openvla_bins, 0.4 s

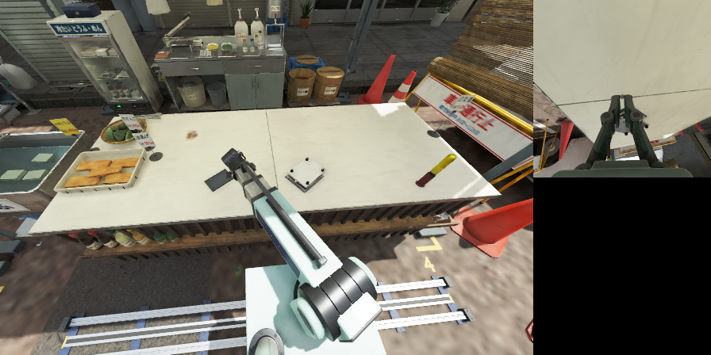R -58 2 955, 39 36 84, -19 -86 46, 6. Base. Head -5 52. Camera 852, 0 -61 -79

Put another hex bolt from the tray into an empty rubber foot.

200 125 123 120 106 174 17 128 128 128 128 128
